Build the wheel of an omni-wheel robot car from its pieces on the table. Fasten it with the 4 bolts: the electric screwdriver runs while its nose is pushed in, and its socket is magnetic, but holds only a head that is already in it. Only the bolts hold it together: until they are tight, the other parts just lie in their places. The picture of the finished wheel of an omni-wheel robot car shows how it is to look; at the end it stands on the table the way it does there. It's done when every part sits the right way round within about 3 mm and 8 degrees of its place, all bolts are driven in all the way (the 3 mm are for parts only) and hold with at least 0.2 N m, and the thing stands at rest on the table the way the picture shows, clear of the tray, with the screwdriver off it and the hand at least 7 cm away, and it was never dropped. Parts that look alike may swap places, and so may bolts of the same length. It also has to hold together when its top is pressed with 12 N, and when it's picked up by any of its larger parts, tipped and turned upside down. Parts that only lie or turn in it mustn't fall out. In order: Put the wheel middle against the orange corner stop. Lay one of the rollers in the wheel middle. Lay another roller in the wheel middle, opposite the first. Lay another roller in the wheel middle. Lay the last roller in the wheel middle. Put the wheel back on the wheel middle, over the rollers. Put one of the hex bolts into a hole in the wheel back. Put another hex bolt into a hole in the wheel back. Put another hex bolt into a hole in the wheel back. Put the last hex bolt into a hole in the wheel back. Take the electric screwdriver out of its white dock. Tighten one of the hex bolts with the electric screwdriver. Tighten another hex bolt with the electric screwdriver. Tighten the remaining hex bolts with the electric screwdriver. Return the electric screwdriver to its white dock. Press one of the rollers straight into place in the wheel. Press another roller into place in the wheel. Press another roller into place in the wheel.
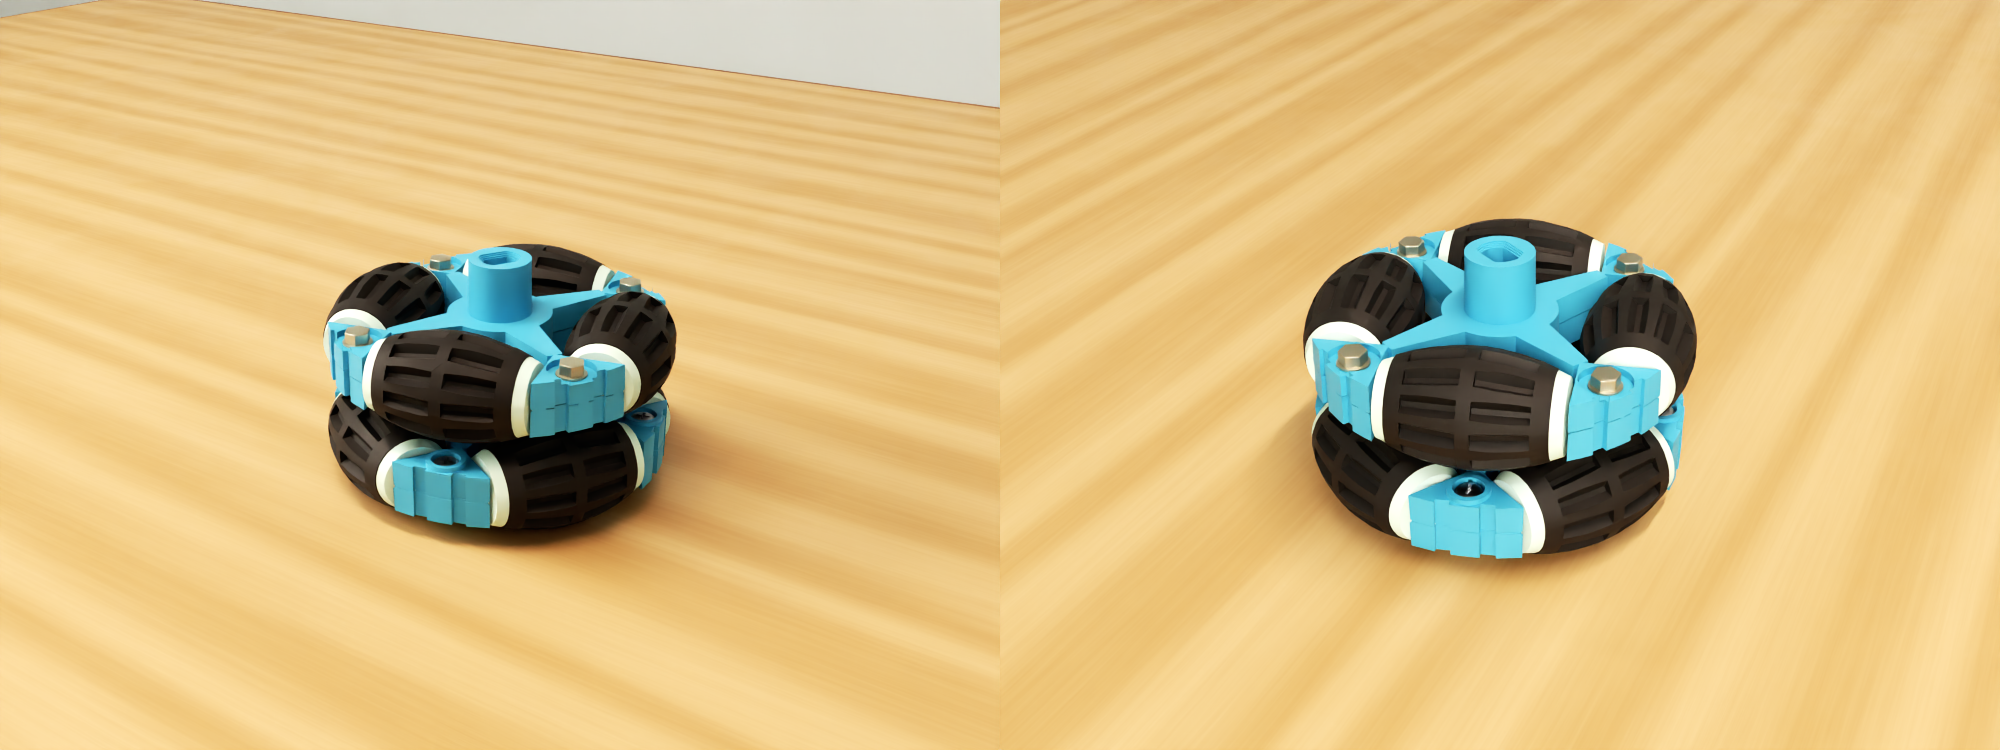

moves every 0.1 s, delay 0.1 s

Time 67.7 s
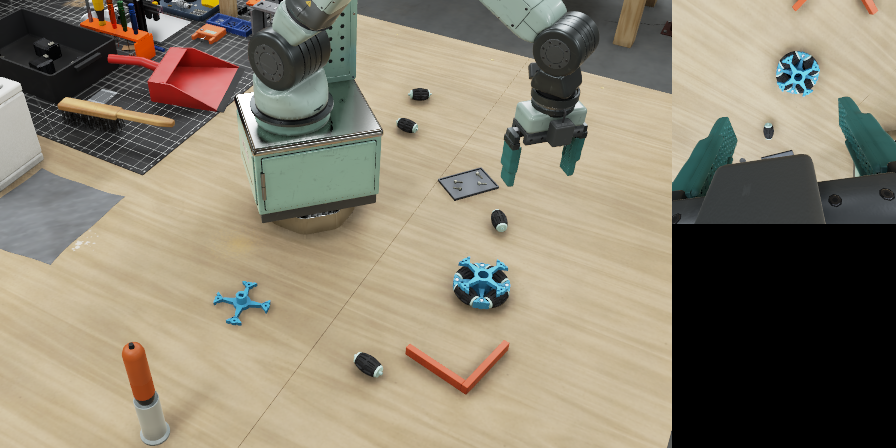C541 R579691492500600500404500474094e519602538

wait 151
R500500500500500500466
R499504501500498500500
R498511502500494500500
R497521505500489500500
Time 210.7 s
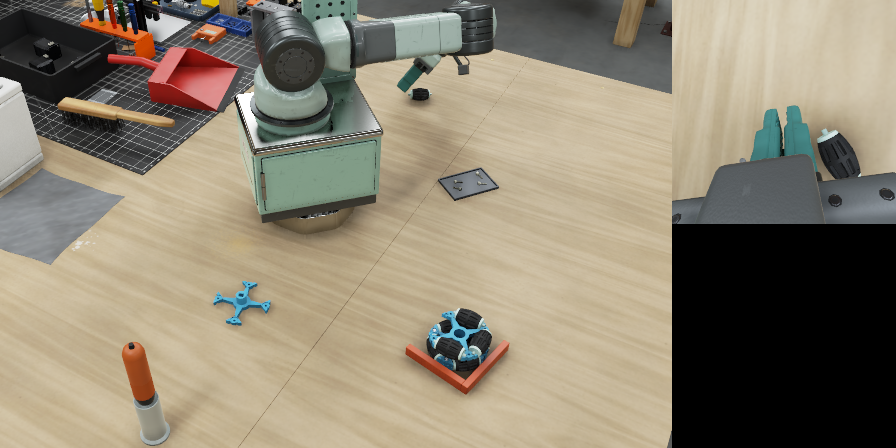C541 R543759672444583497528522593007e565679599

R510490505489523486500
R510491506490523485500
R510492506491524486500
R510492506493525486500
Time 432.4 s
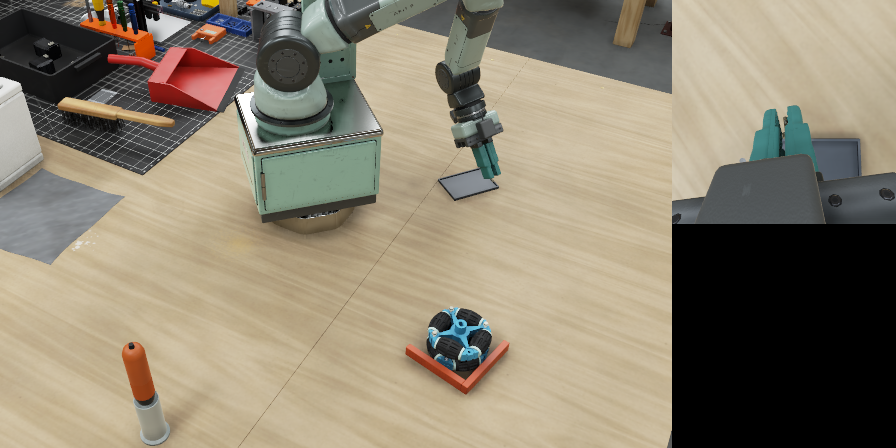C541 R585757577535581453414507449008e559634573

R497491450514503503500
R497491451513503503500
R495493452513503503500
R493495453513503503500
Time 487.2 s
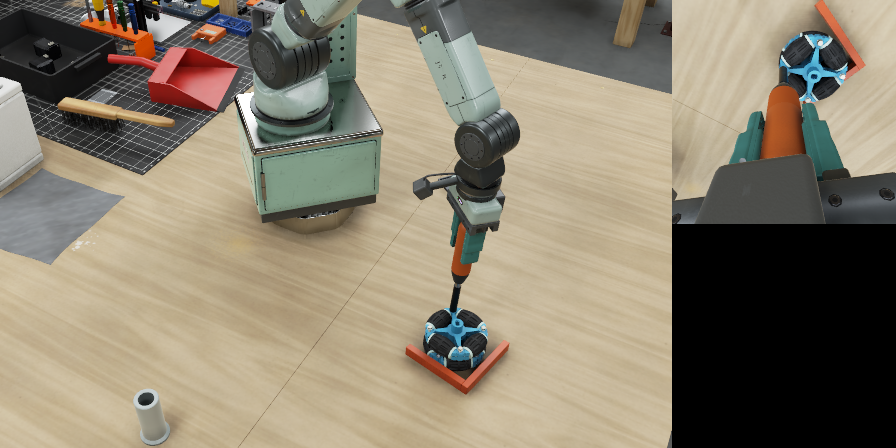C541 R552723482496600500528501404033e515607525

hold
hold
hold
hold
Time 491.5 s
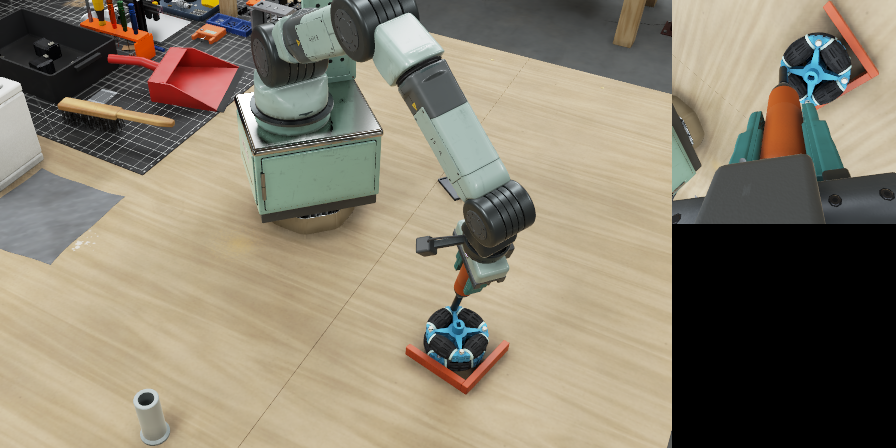C541 R551722467498592538527537411033e512627502

R500490500
hold
hold
hold
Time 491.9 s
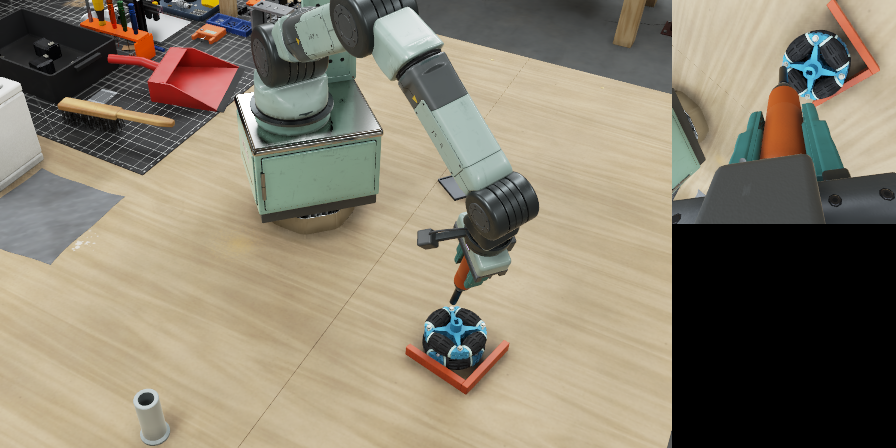C541 R551719467497592539527538412033e512626503

hold
hold
hold
hold
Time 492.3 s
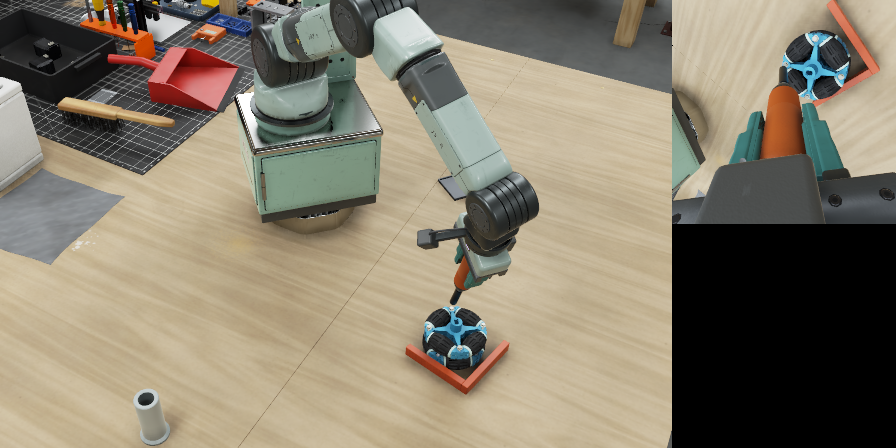C541 R551719467497592539527538412033e512626503

hold
hold
hold
hold
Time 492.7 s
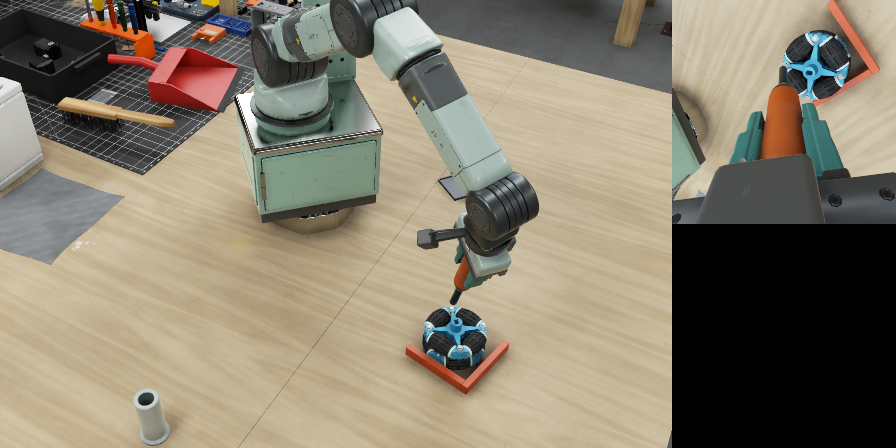C541 R551719467497592539527538412033e512626503

hold
hold
hold
hold
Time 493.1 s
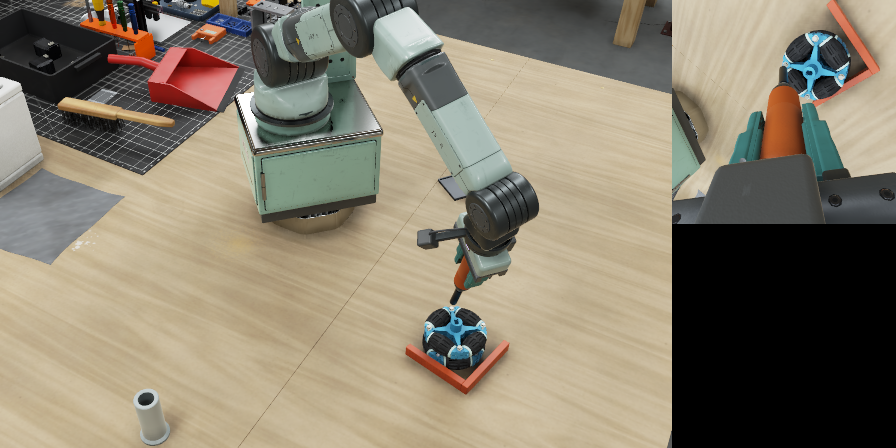C541 R551719467497592539527538412033e512626503

hold
hold
hold
hold
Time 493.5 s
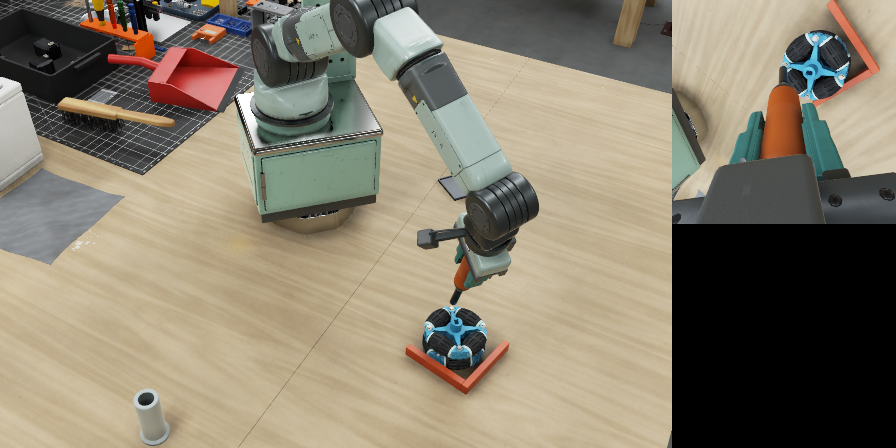C541 R551719467497592539527538412033e512626503

hold
hold
hold
hold
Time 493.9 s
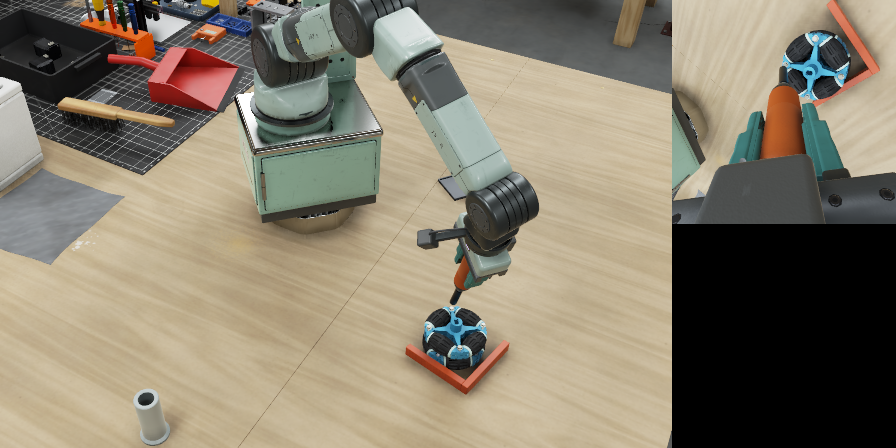C541 R551719467497592539527538412033e512626503

hold
hold
hold
hold
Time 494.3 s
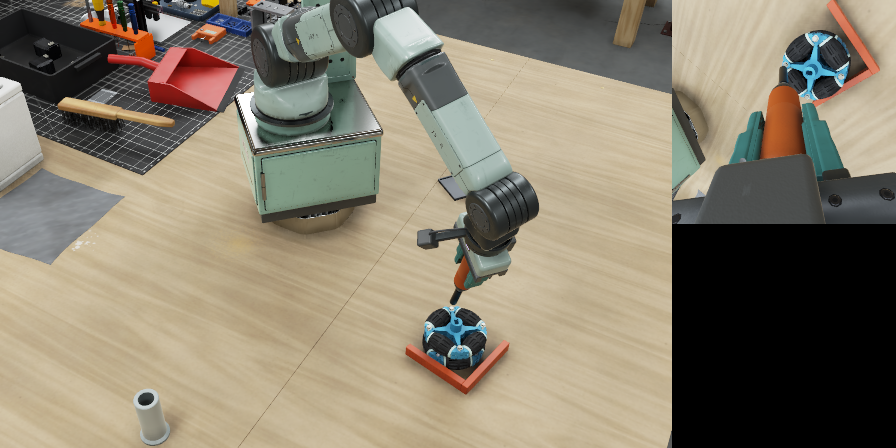C541 R551719467497592539527538412033e512626503

hold
hold
hold
hold
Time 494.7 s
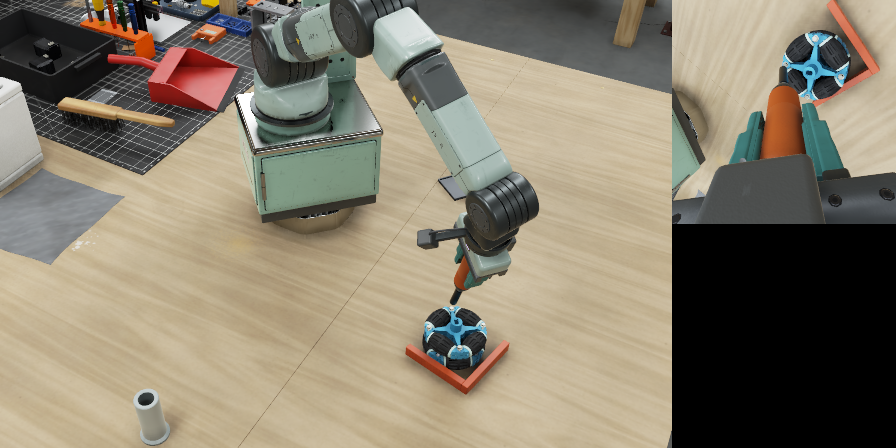C541 R551719467497592539527538412033e512626503

hold
hold
hold
hold
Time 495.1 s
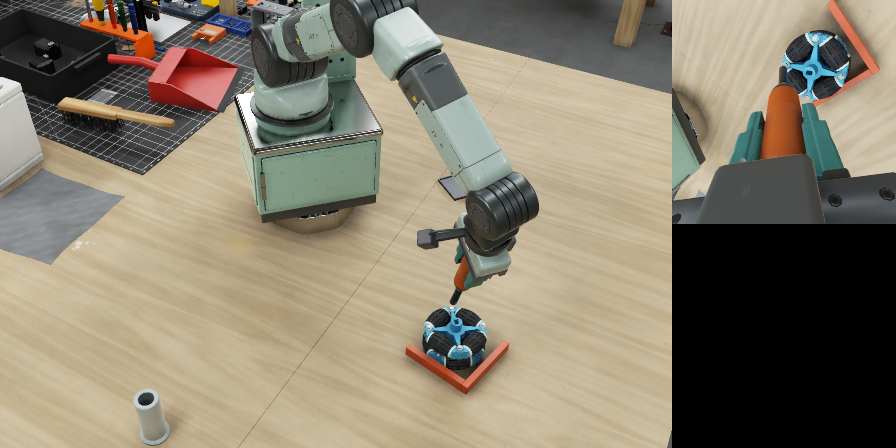C541 R551719467497592539527538412033e512626503

hold
hold
hold
hold
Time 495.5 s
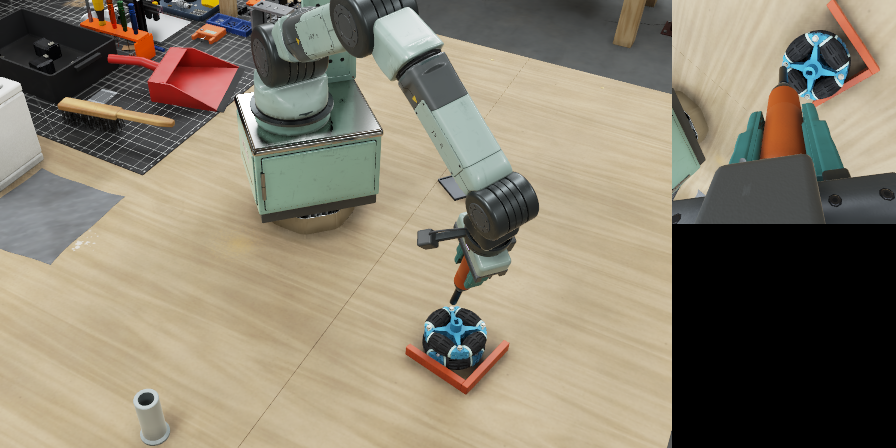C541 R551719467497592539527538412033e512626503

hold
hold
hold
hold
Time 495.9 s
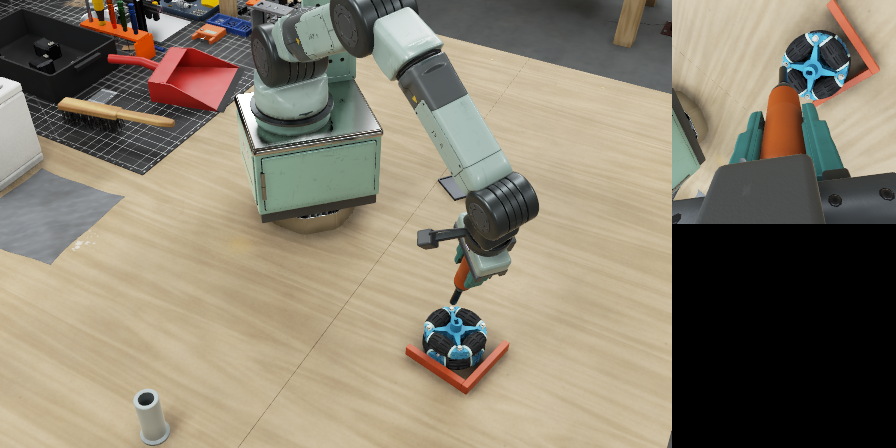C541 R551719467497592539527538412033e512626503

hold
hold
hold
hold
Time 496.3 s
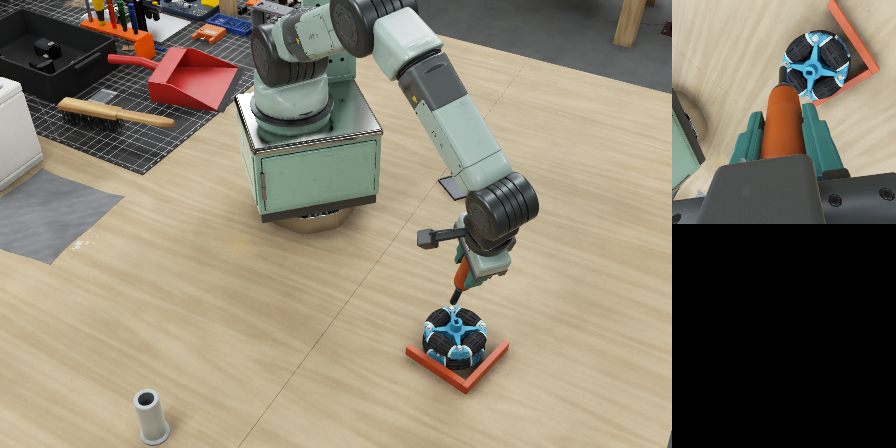C541 R551719467497592539527538412033e512626503

hold
hold
hold
hold
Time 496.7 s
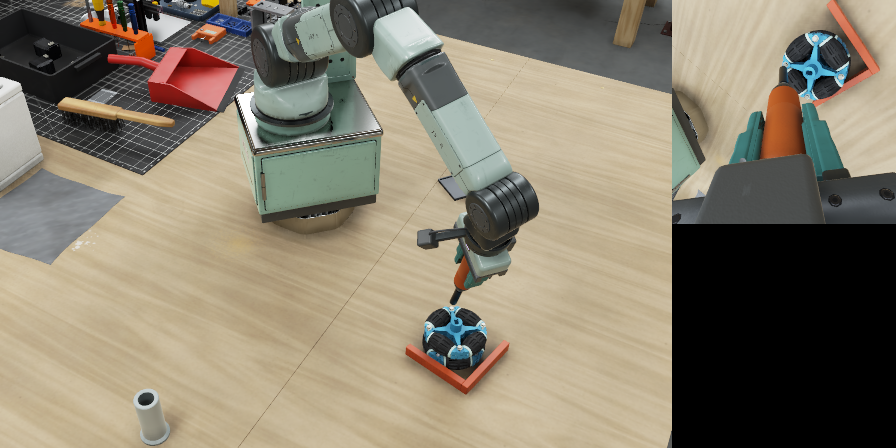C541 R551719467497592539527538412033e512626503

hold
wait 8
R500497498496500499500
R500495494491500499500
R500492490485499499500
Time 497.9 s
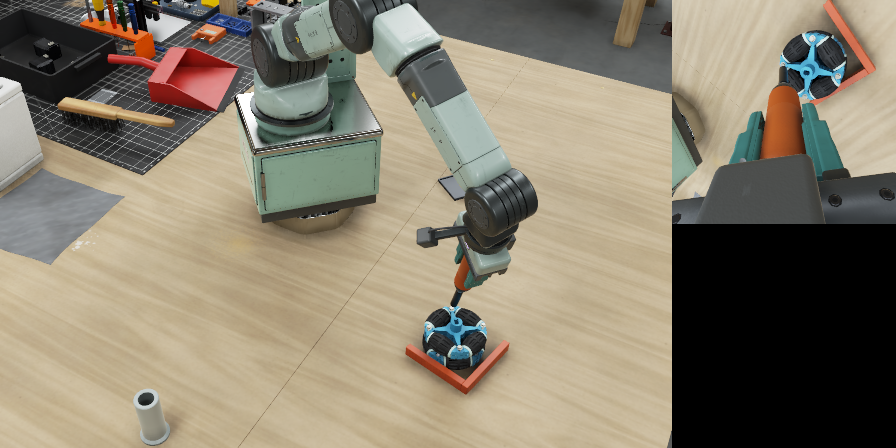C541 R551719466497594535527534410033e512625503

R501490486480499499500
R501492485479499499500
R500497487481499499500
R500503492487499499500
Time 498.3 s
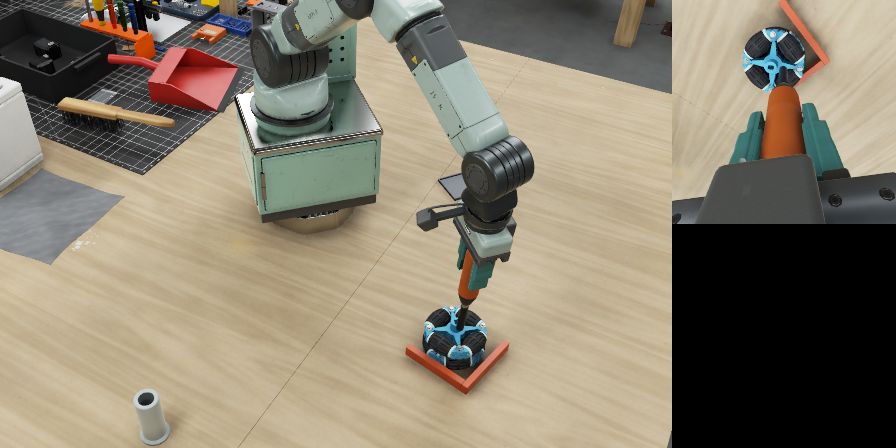C541 R551716462498599511529511405033e512616511

R500507496
R500506499499500500500
hold
hold
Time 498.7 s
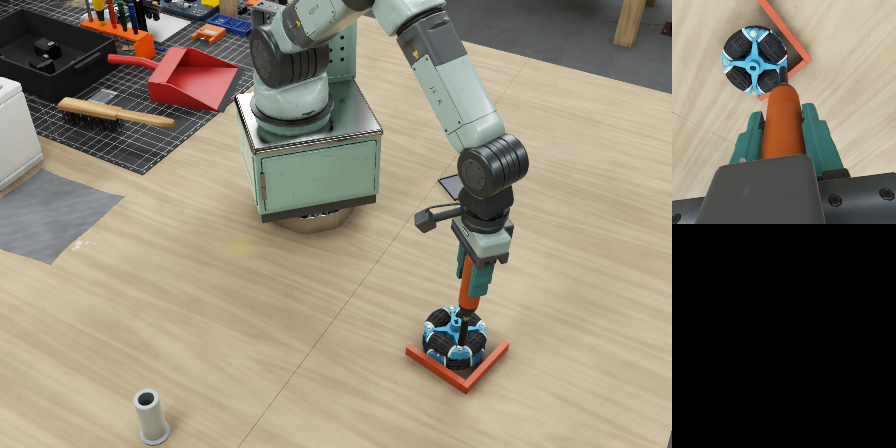C541 R551719459499600499530500404033e512614514

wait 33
R500500500
R499501499
R499502499
R499503500500501500500
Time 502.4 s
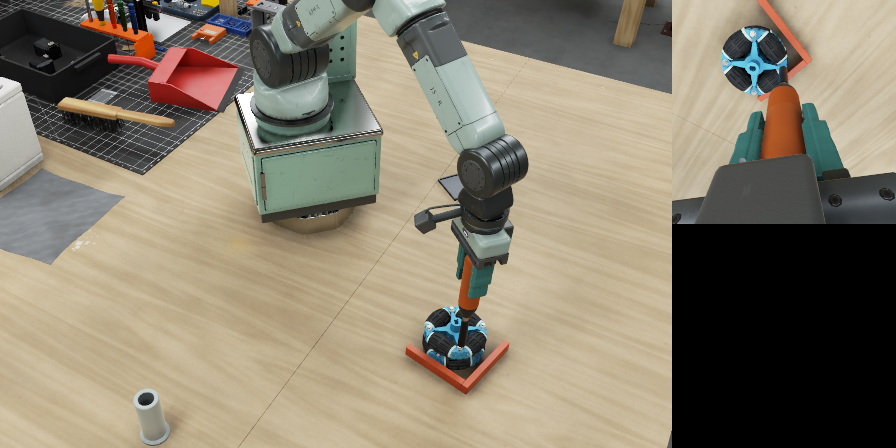C541 R551719459499600500530500404033e512614514

R500504500
R500505500
R500504500
R500505500
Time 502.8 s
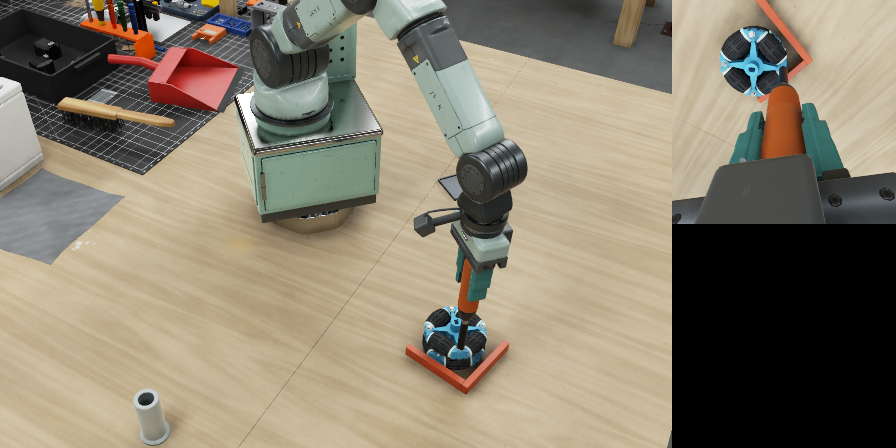C541 R551721459499600500529500404033e513615513

hold
hold
R500503501
R500503501
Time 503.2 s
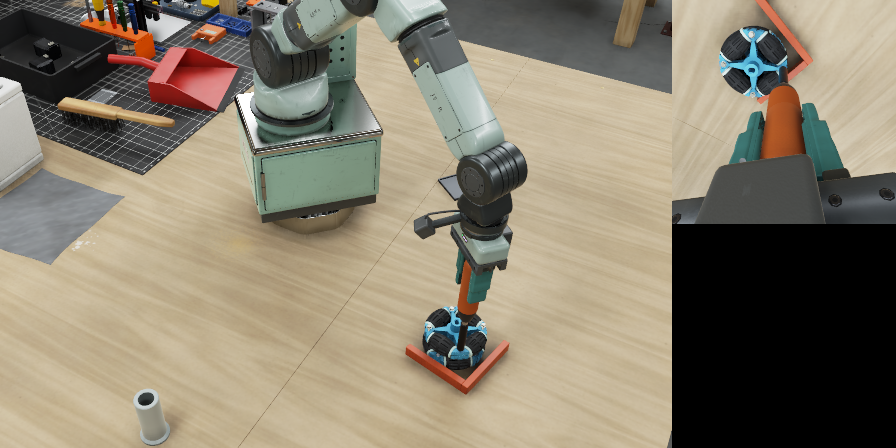C541 R551722459499600500529500404033e513615513

hold
R500503500500501500500
R500503500
hold
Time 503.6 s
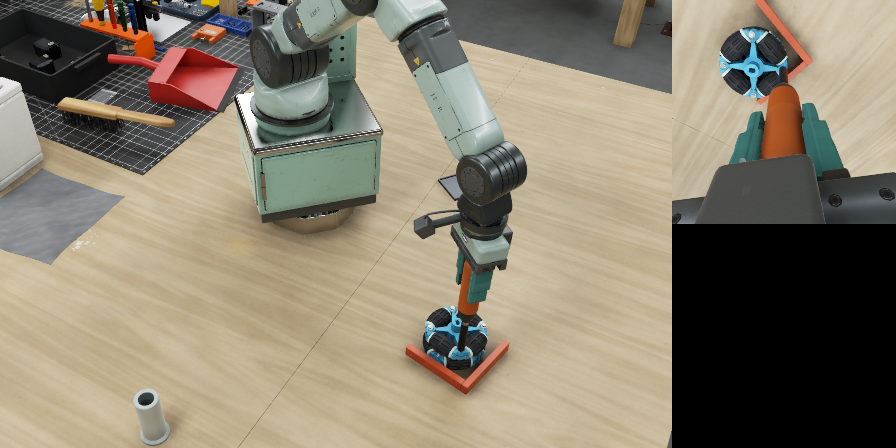C541 R551722459499600499528500404033e513615513

R500504501
hold
hold
hold
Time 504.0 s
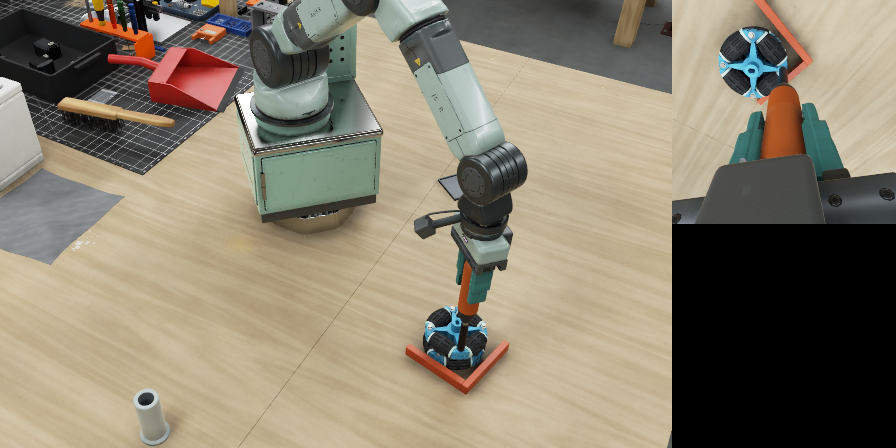C541 R551722459499600499528499404033e514615513

R500504500
hold
hold
R499503500500501500500
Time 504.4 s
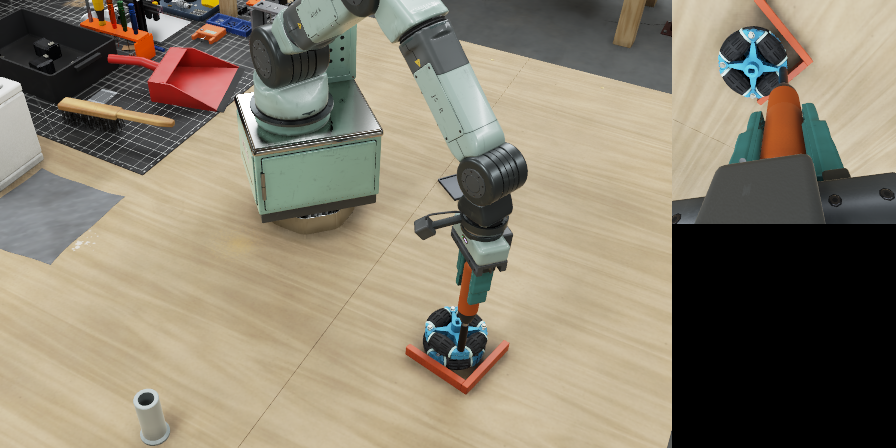C541 R551722459499600499528500404033e514615513

hold
R500504501
hold
R500504500
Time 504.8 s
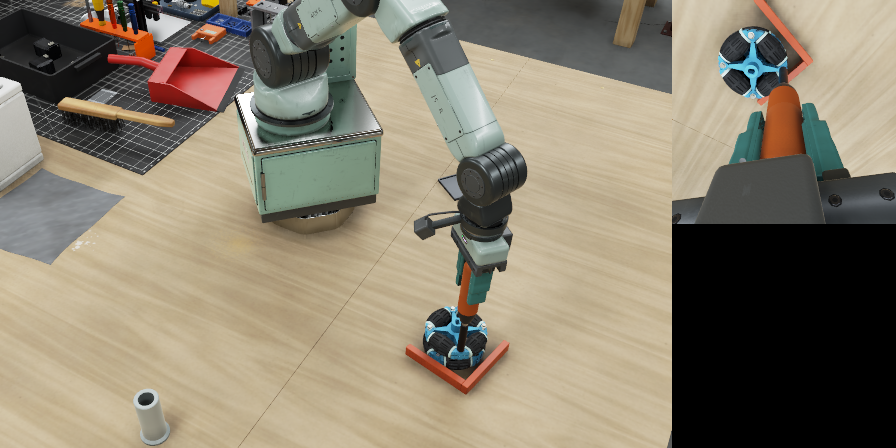C541 R551723459499600499527500404033e514616513

hold
hold
hold
hold
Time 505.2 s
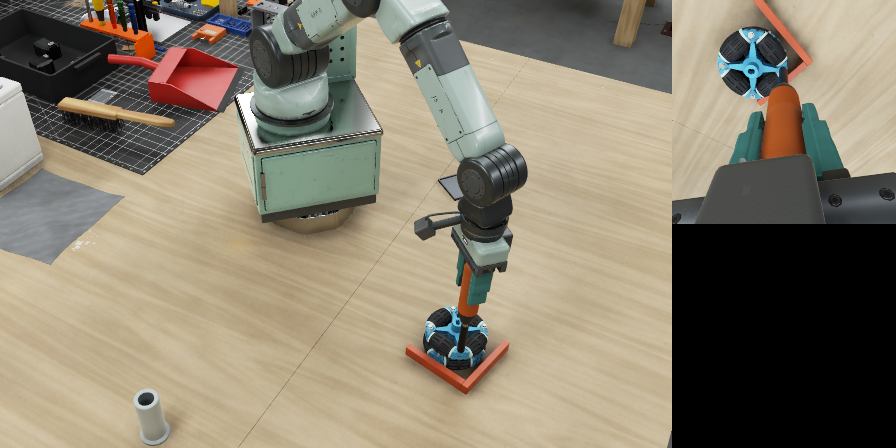C541 R551723459499600499527500404033e514616513

R499504500500501500500
hold
hold
R499504500
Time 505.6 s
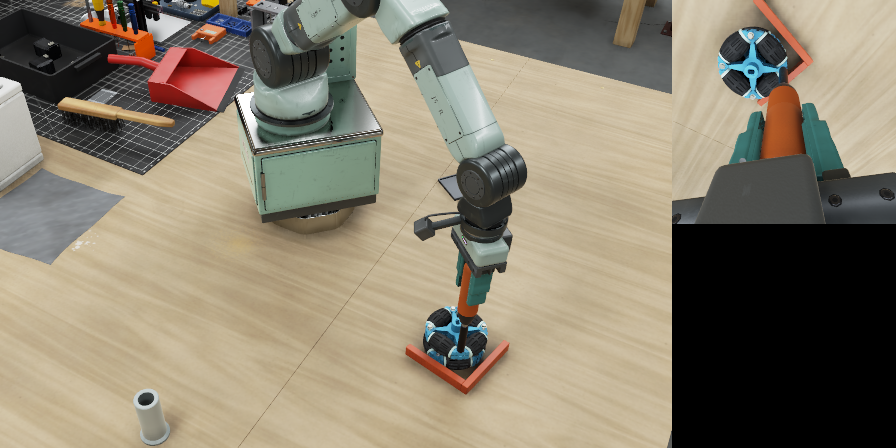C541 R551723459499600499527500404033e514616512

hold
hold
R499503501500501500500
R500504501
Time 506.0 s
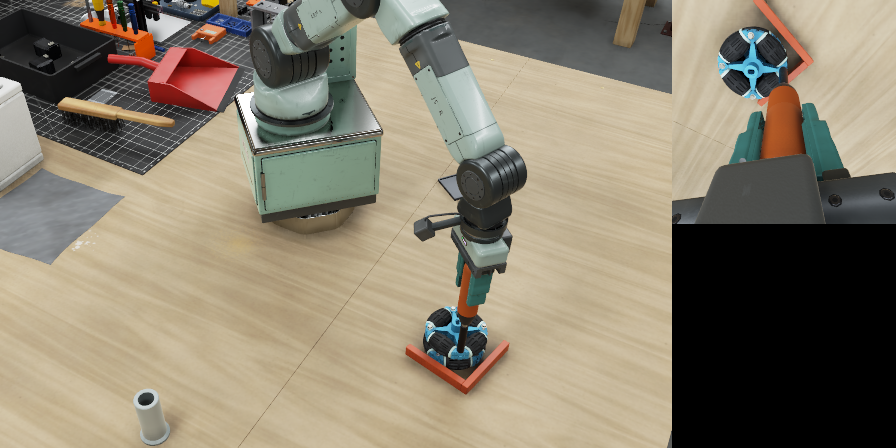C541 R551723459499600500527500404033e514616512

hold
R500504500
hold
hold
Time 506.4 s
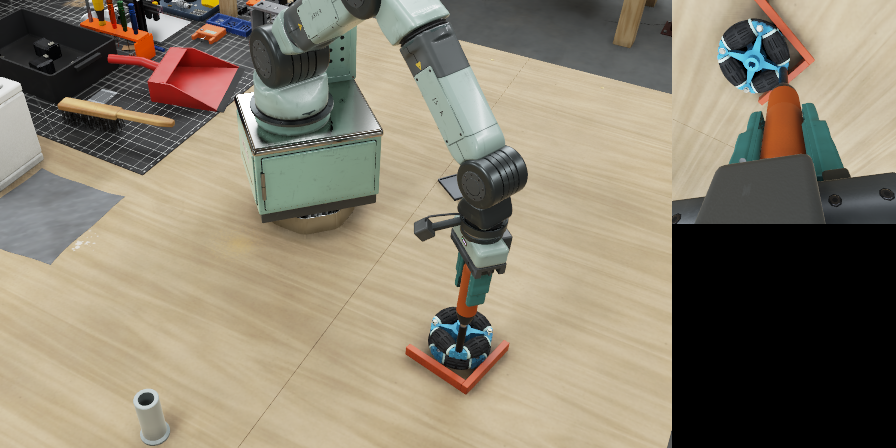C541 R551724459498600500527501404033e514616512

hold
R500499500500500500500
hold
hold
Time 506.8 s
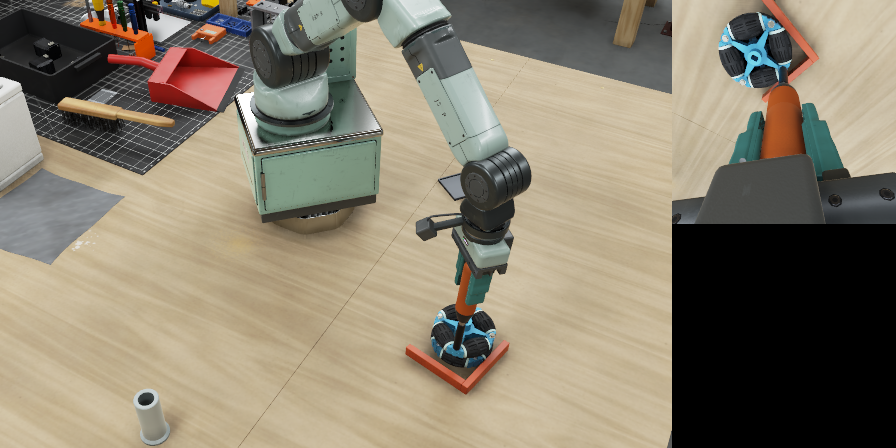C541 R551723460495600504527505404033e514617512

hold
hold
hold
hold
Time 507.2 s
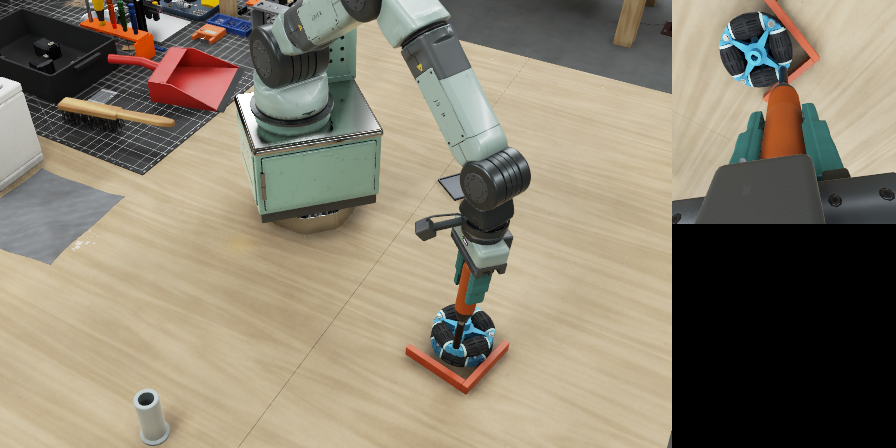C541 R550723460496600503527504404033e514617511

hold
hold
hold
hold
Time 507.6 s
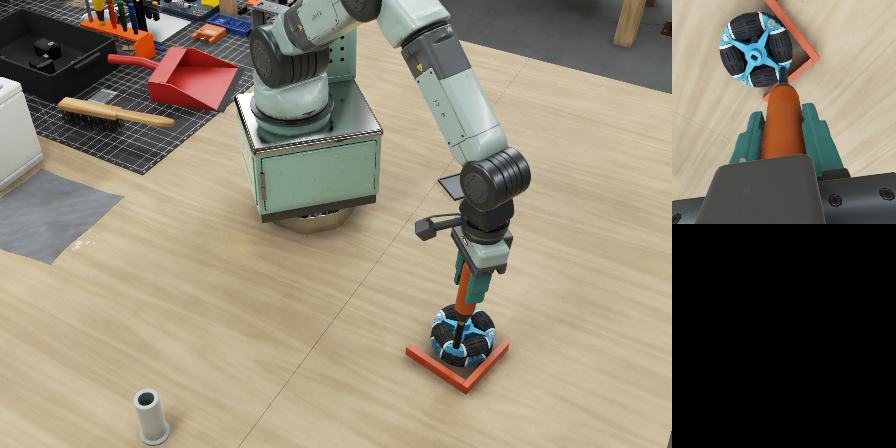C541 R550723460496600503527504404033e514617511

hold
hold
hold
hold
